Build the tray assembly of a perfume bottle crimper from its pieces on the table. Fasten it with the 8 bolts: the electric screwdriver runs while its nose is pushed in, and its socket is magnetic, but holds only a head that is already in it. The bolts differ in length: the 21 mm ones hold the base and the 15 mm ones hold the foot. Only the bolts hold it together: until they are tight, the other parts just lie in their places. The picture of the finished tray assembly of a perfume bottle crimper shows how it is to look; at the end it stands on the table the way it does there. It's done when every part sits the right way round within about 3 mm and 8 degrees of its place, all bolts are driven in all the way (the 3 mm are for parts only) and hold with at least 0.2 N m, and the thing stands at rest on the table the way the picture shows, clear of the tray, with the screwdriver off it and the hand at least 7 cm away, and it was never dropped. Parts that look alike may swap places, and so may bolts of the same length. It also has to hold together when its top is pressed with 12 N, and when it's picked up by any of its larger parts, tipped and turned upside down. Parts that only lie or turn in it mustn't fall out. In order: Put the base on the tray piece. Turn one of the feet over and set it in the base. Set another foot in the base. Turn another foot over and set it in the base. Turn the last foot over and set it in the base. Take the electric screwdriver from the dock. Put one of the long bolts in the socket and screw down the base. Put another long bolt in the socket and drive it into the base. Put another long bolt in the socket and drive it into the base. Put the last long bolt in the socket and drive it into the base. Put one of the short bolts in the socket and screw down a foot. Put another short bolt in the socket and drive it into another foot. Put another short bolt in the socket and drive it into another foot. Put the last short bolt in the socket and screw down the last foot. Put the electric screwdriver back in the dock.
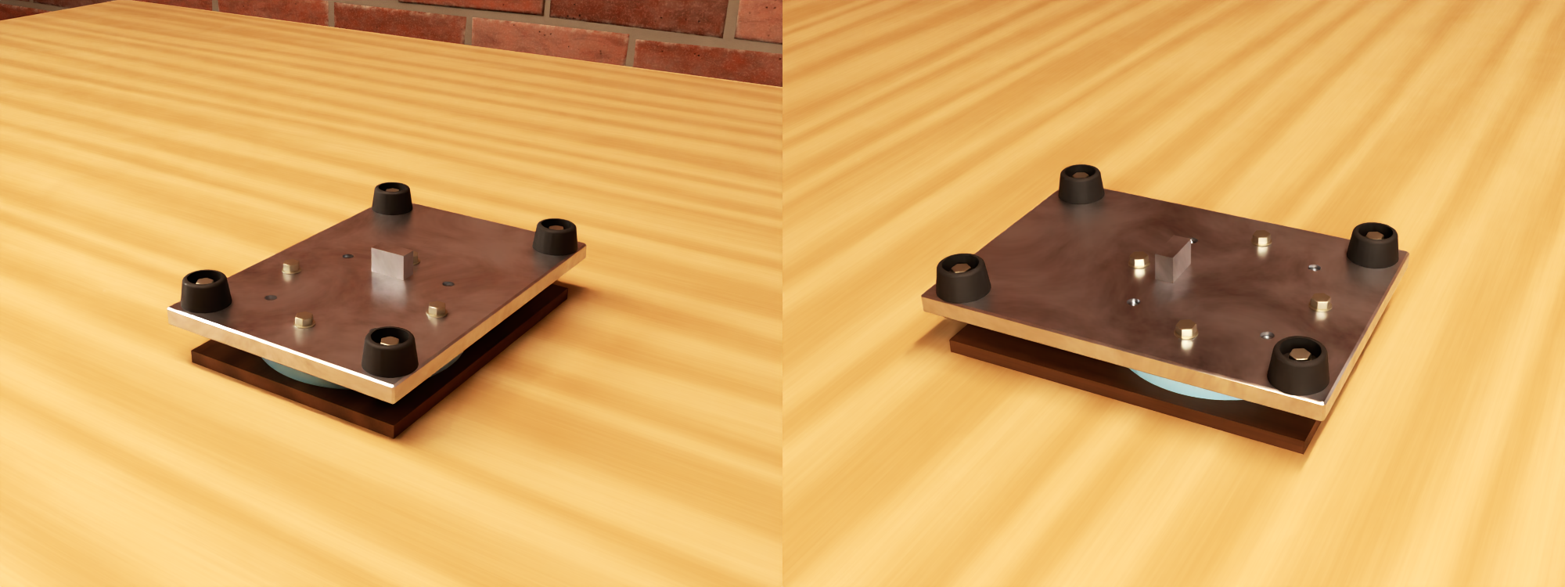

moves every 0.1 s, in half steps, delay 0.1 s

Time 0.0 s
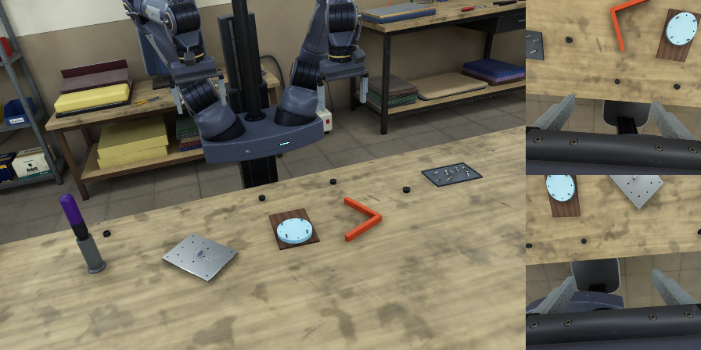C530 R447591504500600500403500477110e406526571 L545604512499600499403499477110e556528587

R500498502 L500498502
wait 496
R500496502 L500496502
R500486502e500486500 L500486502e500486500
R500468502e500468500 L500468502e500468500
R500452502e500452498 L500452502e500452498
R499448504e500446498 L500448502e500446498
R501450504e500446498 L500450502e500446498
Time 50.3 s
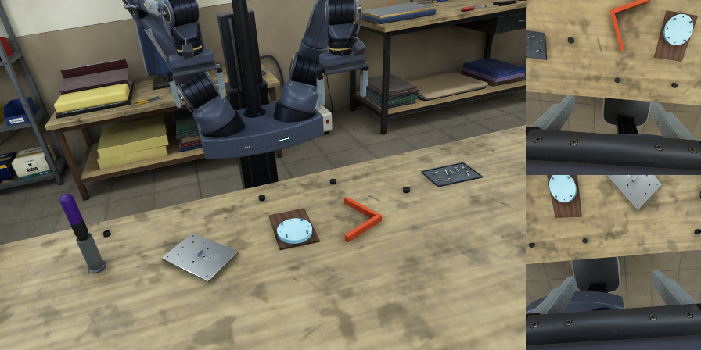C530 R447584504500600500403500477110e406520571 L545598512499600499403499477110e556522587

R502458502e498452498 L500458502e500454498
R500472502 L500472502
hold
hold
hold
